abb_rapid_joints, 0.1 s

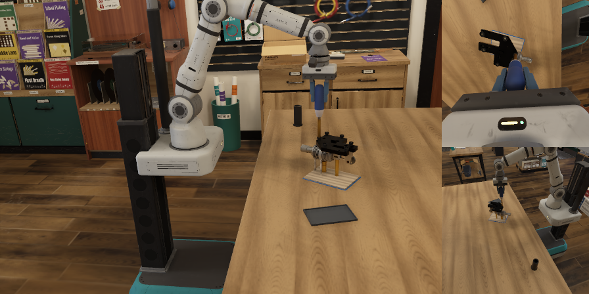R joints 7 19 93 -1 68 -85, 575 -71 306, 0 -2 -100, -98 20 -1, 34. Torso joints 455. Base. Camera 529 -1617 758, -19 91 -38, 98 18 -7
MoveAbsJ [7.4,18.6,93.4,-1.1,67.9,-85.5], vmax, fine, tool0;
g_MoveTo 33.7;
Set_torso [455.0];
Set_base [0.0,0.0,0.0];

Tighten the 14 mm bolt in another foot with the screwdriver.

MoveAbsJ [7.4,18.8,93.9,-1.1,67.3,-85.4], vmax, fine, tool0;
g_MoveTo 0.5;
